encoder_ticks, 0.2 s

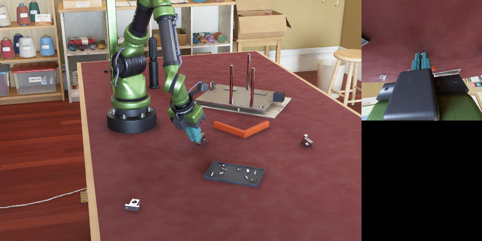R joints 59 24 -17 128 26 60 14, 163 -243 40, 35 31 -88, -66 75 0, 6. Camera -162 -1522 617, 20 91 -37, 98 -22 -1
2719,2324,1850,3499,2347,2735,2204,6

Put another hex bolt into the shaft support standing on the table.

2704,2343,1826,3501,2370,2744,2163,4
